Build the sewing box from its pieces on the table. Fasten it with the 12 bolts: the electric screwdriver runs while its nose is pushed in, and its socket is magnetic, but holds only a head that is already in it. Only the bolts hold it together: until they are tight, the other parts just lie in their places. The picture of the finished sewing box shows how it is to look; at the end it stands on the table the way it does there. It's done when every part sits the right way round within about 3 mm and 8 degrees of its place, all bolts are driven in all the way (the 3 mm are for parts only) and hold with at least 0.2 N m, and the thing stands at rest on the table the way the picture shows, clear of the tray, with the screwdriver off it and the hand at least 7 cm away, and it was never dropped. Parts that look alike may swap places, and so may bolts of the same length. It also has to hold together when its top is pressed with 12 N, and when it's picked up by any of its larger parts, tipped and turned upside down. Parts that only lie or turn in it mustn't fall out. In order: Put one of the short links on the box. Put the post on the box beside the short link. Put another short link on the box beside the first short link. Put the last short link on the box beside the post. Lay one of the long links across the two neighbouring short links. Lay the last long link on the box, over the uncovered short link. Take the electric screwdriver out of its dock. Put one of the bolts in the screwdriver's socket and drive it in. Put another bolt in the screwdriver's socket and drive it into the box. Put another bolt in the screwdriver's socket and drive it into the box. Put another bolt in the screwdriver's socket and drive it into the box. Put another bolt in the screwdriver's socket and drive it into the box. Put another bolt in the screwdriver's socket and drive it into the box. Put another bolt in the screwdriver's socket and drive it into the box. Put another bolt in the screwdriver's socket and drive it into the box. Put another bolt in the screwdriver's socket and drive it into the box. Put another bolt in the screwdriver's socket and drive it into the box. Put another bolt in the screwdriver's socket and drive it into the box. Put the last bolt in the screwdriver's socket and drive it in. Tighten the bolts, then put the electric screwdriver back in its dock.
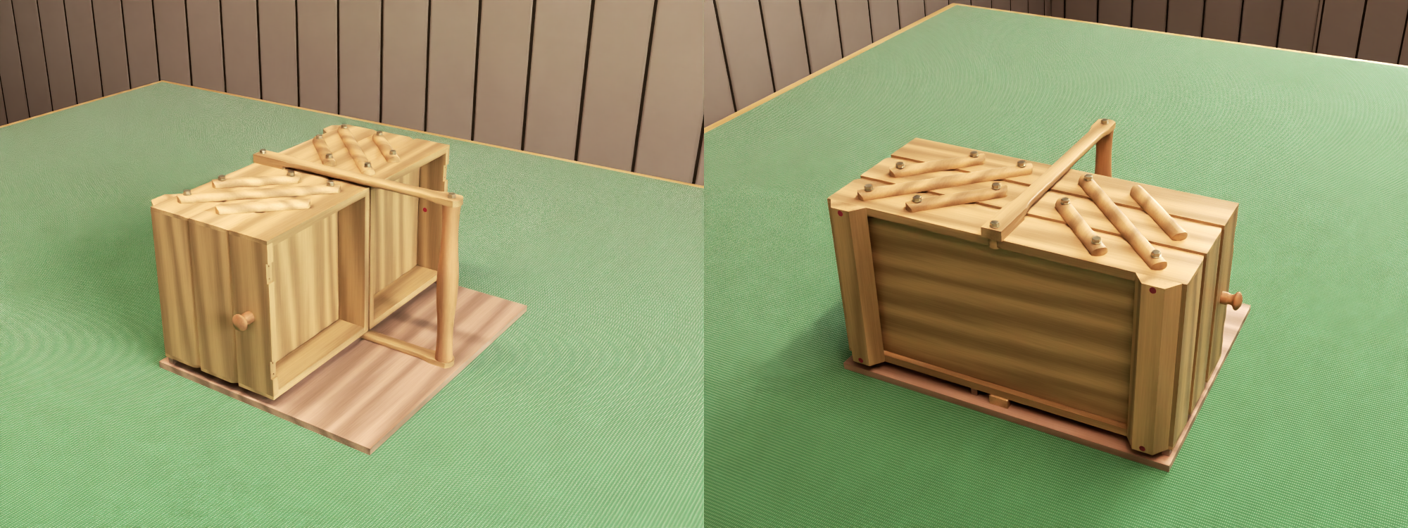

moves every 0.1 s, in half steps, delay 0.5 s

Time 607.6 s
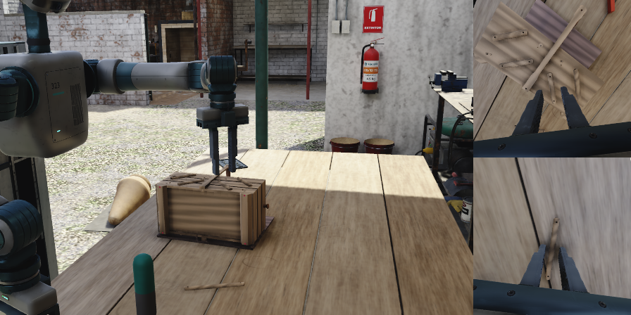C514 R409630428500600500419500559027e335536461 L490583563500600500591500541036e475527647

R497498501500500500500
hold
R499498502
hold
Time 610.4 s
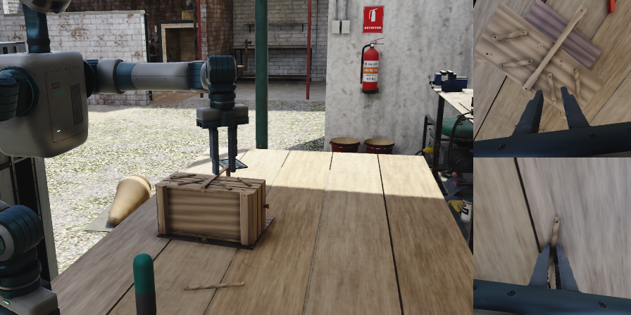C514 R409631428500600500419500559011e335536461 L489583563500600500591500541036e475527646

R508402529505500498500 L483446525463516508500
R520390554512500497500 L476456540441526511500
R532396585520500496500 L470474552423532512500
R541412609525500494500 L468486558415534510500
R546434625530500492500 L465492559412534508500
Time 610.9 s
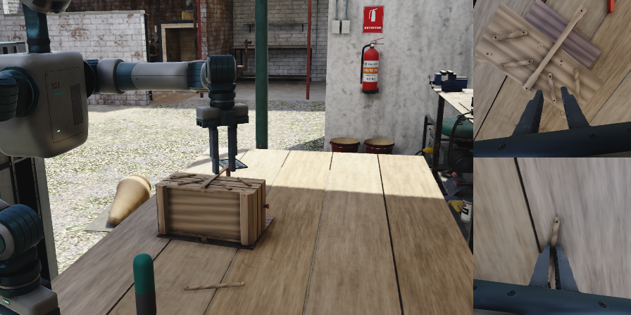C514 R409627428500600500419500559011e334535461 L489580563500600498591501540036e476526648

R549448633533500492500 L465490559409534505500
R553454639536500491500 L464488560409530500500
R554456642536500491500 L467486564406526497500
R555456642536500491500 L468486567405522494500
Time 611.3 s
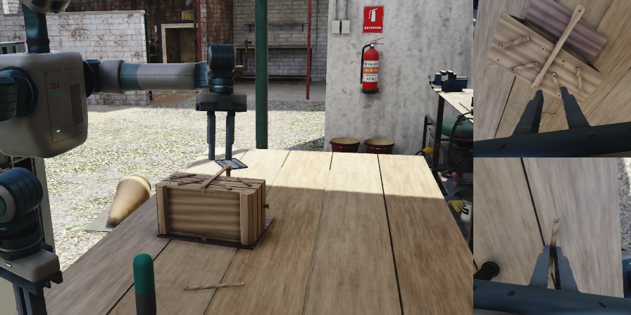C514 R413613437502600507419498559011e332532461 L486575569493595469595515526036e481537676

R555456642536500491500 L469484567406518492500
R555456642536500491500e535500497 L473484569408514489500
R554456640536500491500 L477484566414510489500
R555456638536500491500 L481486557427506489500
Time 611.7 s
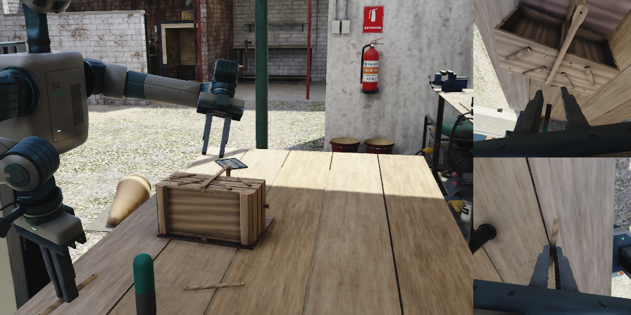C514 R421604457507597524419491558011e333532461 L480574578482569430597523497036e474561706

R555456638536500491500 L487490545445502493500
R555456638536500491500 L493494528467500495500
R556454641536500491500
R554452640536500491500e548508501 L497498505
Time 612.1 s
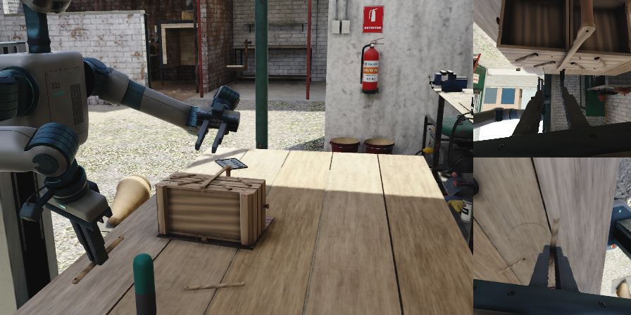C514 R431596483512589544418484555011e338532461 L475571589475523406597509476036e456587723

R553452639536500491500 L498498504497500501500e497510492
R553452639536500491500e552510503
R552452641534500490500
R554450640534502490500 L497498501
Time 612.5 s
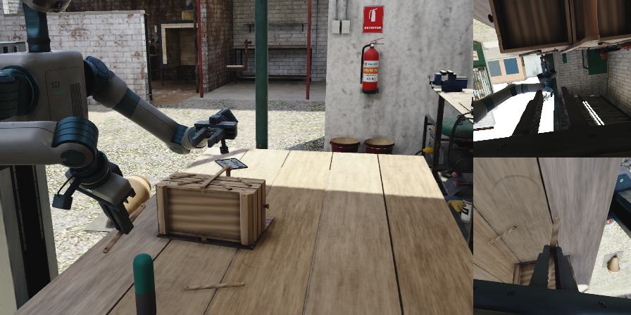C514 R440590505516578560417477551011e344534461 L473570595474501403597500474036e445599725

R553452639534502490500
R553452637536502491500
R553452637536500491500e574530516
R554452635536500491500 L499498502
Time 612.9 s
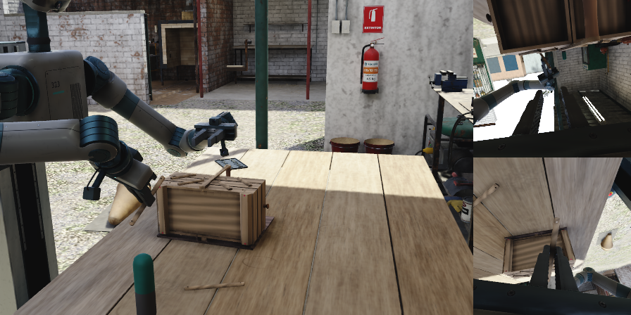C514 R447583524519567572416472547011e352535461 L473570595474500403597500474036e444600724

R553452634534500490500
R552452632534502490500
R547454623531502491500e577542529
R539460603529502492500
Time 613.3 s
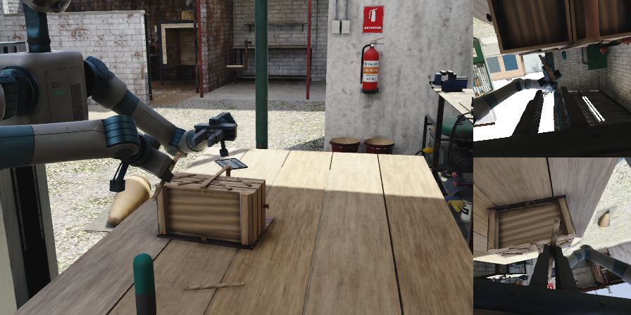C514 R457575549522549584415468541011e363539463 L473570595474500403597500474036e444600724

R528470576521500493500
R516480545
hold
hold
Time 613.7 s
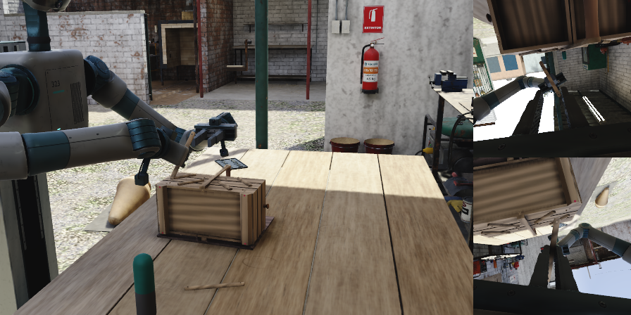C514 R465568568524534591413465535011e375545467 L473570595474500403597500474036e444600724

hold
hold
hold
hold
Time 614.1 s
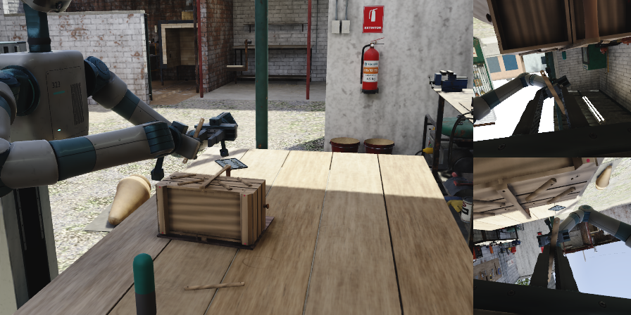C514 R470564579525522594412465531011e382549470 L473570595474500403597500474036e444600724

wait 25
R498504504493502505500 L498498513504500491500
R496512505480502515500 L498498532513500477500
R493524505464506525500 L497496561525504459500
R490532506448508535500e546396507 L497498588536508440500
R488542506435512542500 L498498606544514428500
R486546502427516545500 L500498615546520423500
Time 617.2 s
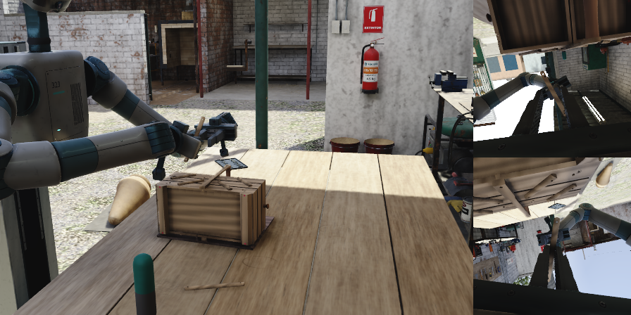C514 R470564580525522594412465531011e382549470 L473570595474500403597500474036e444600724

R488546497423522545500 L501496623549526422500
R486546491419526543500 L501496627551532422500
R487544489418528540500 L502494630553538423500
R486540489417530538500 L501494631555544429500
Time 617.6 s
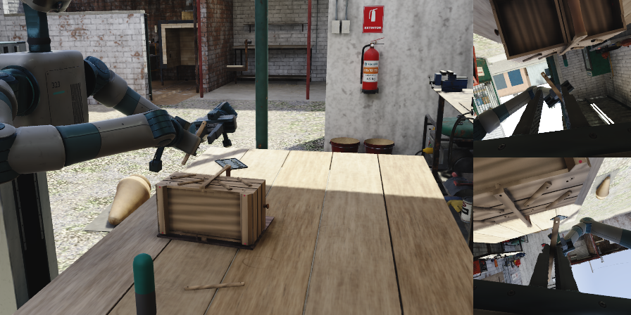C514 R469568581523543587418460541011e388535470 L473570604474519405594482471036e448588735

R486540489417530533500e615374634 L502492632556550434500
R484538488417532529500 L502490632558556439500
R486542489429528523500 L502488632558560444500
R488546492449520513500 L500488633560564449500e520402510
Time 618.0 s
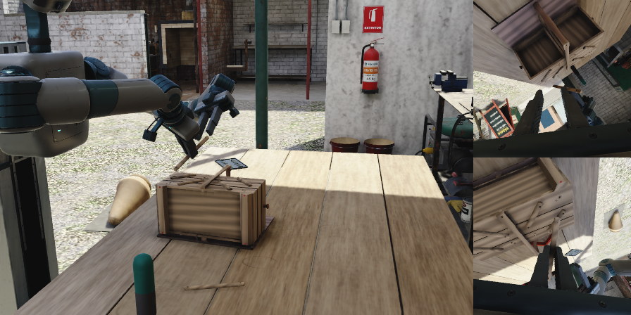C514 R467577580514583554436465569011e402512479 L474570626479558421570453446036e452570746

R491542496471510508500 L500486633562566455500e511388519
R493530497488504503500 L502482630563566462500e502376523
L502480619559562471500e498388519
L502482601550552480500e496410513
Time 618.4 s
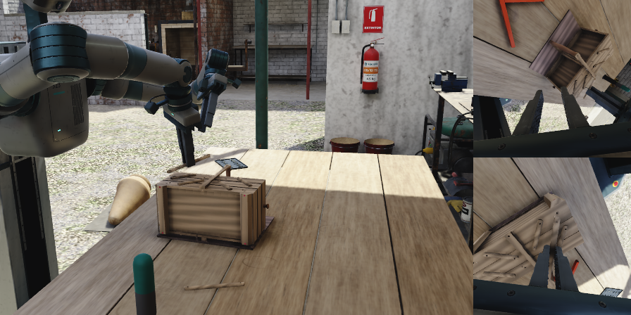C514 R465584579504599512454491588011e419494501 L475569648486585449532455417036e456555749

L499488575537538487500
L500492542e499466502
L498494517
hold
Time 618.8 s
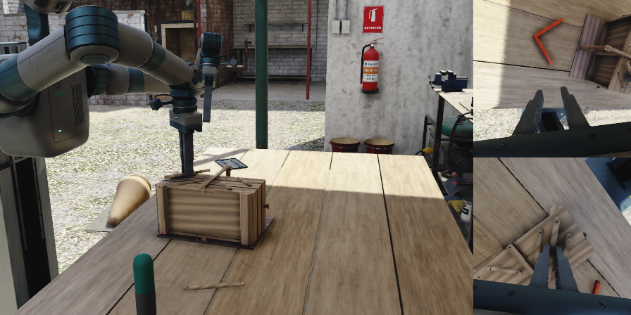C514 R464589578500600499458501591011e425492509 L475567667494598479496479402036e456537753

hold
hold
hold
L498498499
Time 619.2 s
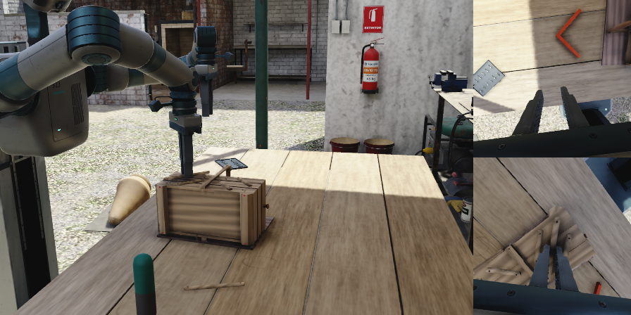C514 R464590578500600499458501591011e425492509 L476565678499600499475499403036e455529754

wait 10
R496506498
R496516498503500499500
R496518498
hold
hold
hold
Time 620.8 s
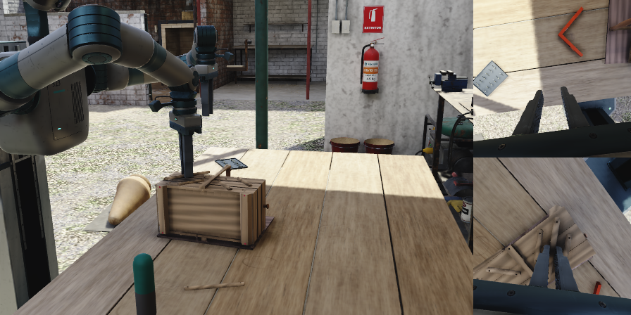C514 R464590578500600499458501591011e426492509 L476565679499600500474500403036e455529754

hold
hold
hold
hold
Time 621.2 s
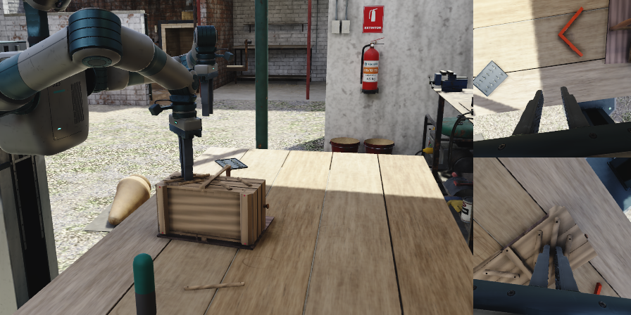C514 R464592578501600500458500591011e426494508 L476565679499600500474500403036e455529754

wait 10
R496500498
hold
hold
hold
hold
hold
hold
hold
hold
R498500499
hold
hold
hold
hold
hold
hold
hold
hold
R496498498502500501506
hold
hold
hold
R498496499
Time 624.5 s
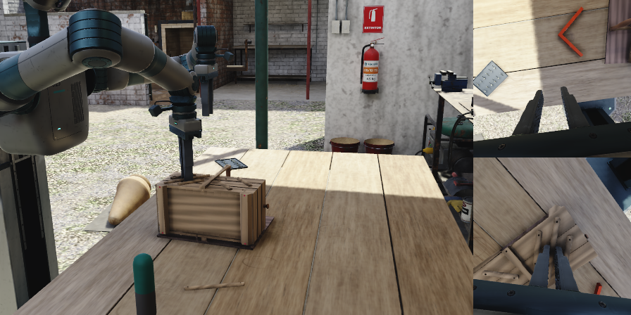C514 R464592578501600500458500591013e426494508 L476565679499600500474500403036e455529754

R498492499
R498484499
R498474499
R498462499498500499519
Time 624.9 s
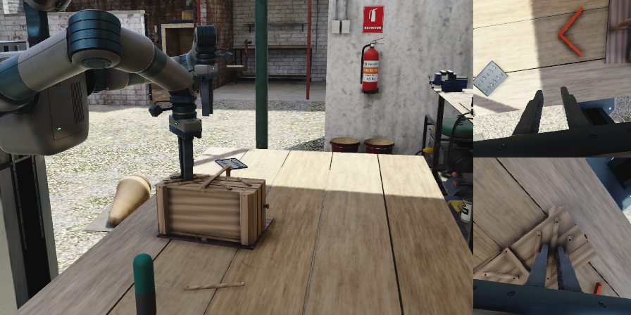C514 R464592578500600501458499591017e426494508 L476565679499600500474500403036e455529754

R498454499
R498454499
hold
R498484499
hold
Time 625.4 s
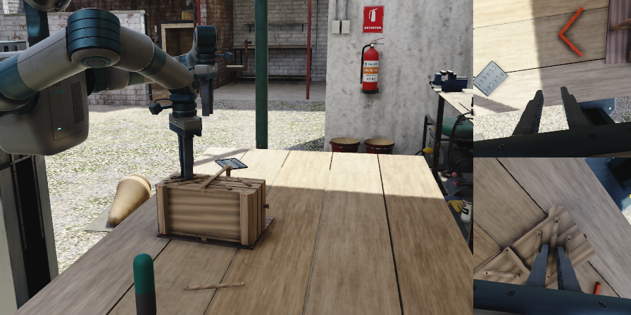C514 R464589578500600501458499591017e425493508 L476565679499600500474500403036e455529754

hold
hold
hold
hold
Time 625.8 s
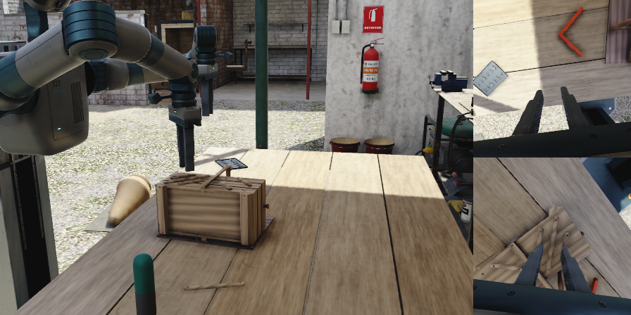C514 R464584579500600500458500591036e424490508 L476565679499600500474500403036e455529754

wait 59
R497484496
R497460496
R502438481501502498500
R507428454501506498500e462470473
R513448422500510500500
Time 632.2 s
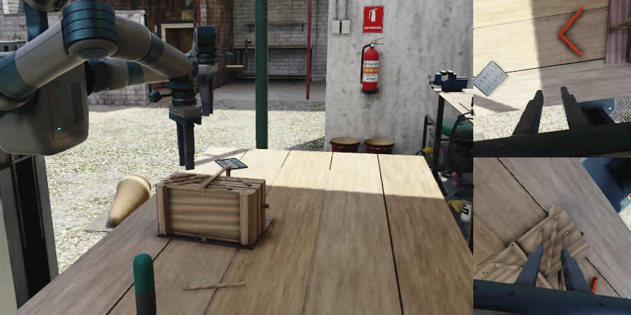C514 R464583579500600500458500591036e424489508 L476565679499600500474500403036e455529754

R518488398500512500500
R521530383499514502500
R521558379500514500500
R523566380500514500500e470552443
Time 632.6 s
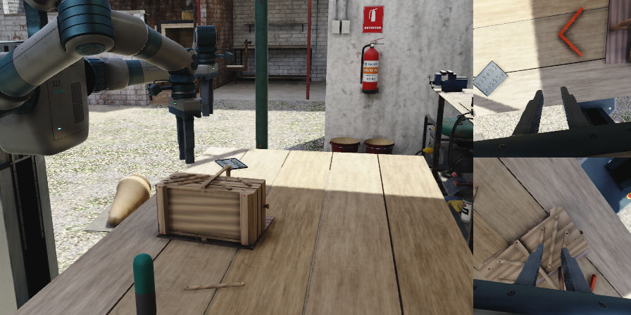C514 R464576576501600500459500591036e420486506 L476565679499600500474500403036e455529754

R522568382500514500500
R522568382498514499500
R522570382498514499500
R523570380498514499500
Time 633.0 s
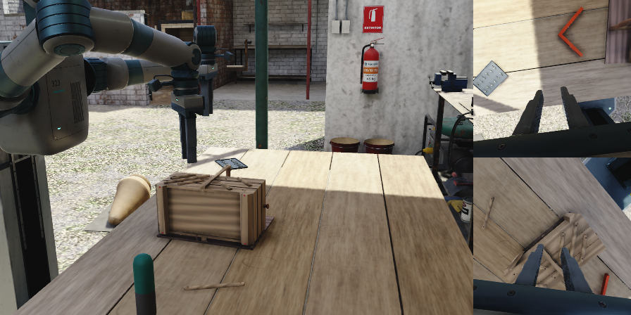C514 R468577559500600500466500594036e413489496 L476565679499600500474500403036e455529754

R525570381498514499500e478550467
R525570381498514499500
R524568383498514499500
R523570384499514497500
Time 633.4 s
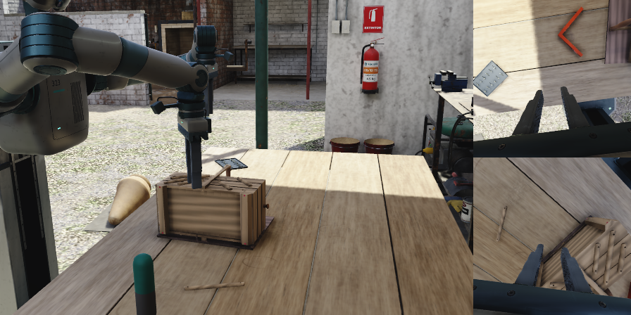C514 R472590538500600500474500597036e408498488 L476565679499600500474500403036e455528754

R525572385499514497500
R523580393499512497500e502552492
R517592410498510499500
R511594436498508499500
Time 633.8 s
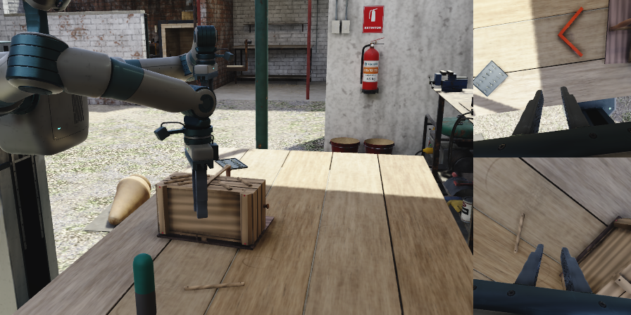C514 R477601519500600500482500598036e405506483 L476565679499600500474500403036e455528754

R507584463
R502562481
R501536494
R498514499
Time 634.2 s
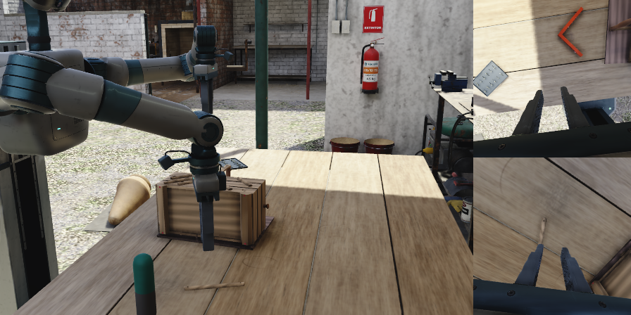C514 R480613504500600500488500599036e404514480 L476565678499600500474500403036e455529754

hold
hold
hold
hold
